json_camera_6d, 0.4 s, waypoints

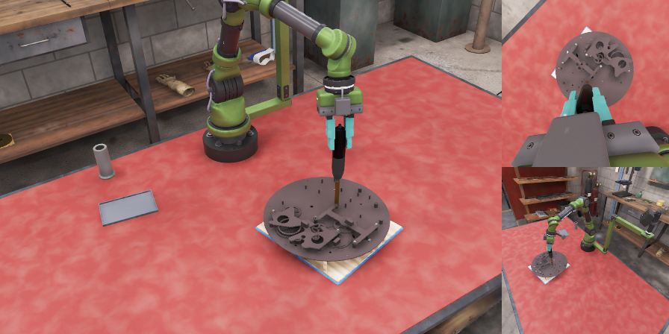R 203 -56 1204, 7 92 38, -100 8 -1, 28. Camera 917, -6 -80 -59
{"arm": {"position": [0.203, -0.056, 1.204], "rotation": [0.035, 0.381, -0.924, -0.997, 0.081, -0.005], "gripper": 0.028}}

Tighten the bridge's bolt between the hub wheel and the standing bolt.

{"arm": {"position": [0.202, -0.052, 1.207], "rotation": [0.035, 0.382, -0.924, -0.997, 0.076, -0.006], "gripper": 0.000}}
